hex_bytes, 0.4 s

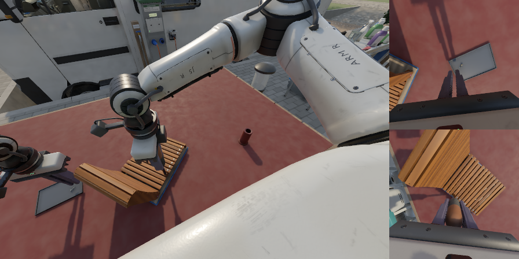R -117 402 199, 0 100 0, -13 0 99, 33. L -460 507 170, -1 100 5, -97 0 -26, 10. Base. Head -25 50. Camera 554, 0 77 64, 100 0 0

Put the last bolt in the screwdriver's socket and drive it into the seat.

80481471F800800800FFF8098098107F680646BEBD800800800800800
